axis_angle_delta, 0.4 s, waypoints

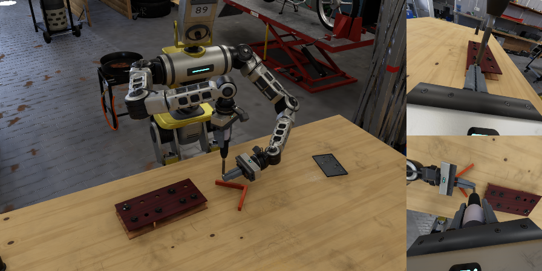R 444 -61 1035, 1 1 -100, 50 -87 0, 34. L 448 -50 870, 0 -98 -20, -100 0 0, 2. Base. Camera 1428 -606 1794, -76 36 -55, 42 91 0

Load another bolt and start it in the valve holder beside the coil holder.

right position: 0.0 0.0 0.1; rotation: 0.01 0.03 1.00 0.8; gripper: 0.0
left position: -0.3 -0.1 1.3; rotation: -0.29 -0.17 -0.94 0.1; gripper: 0.0
base: 0.0 0.0 0.0
